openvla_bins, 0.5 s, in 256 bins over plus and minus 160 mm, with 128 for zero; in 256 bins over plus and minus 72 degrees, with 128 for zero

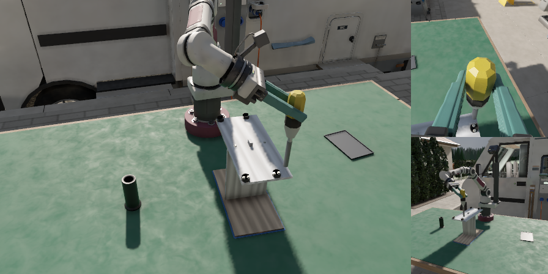R 190 -54 721, 86 45 25, -7 58 -81, 33. Camera 745, 0 -81 -58

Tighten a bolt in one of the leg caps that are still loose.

127 135 132 128 128 128 0
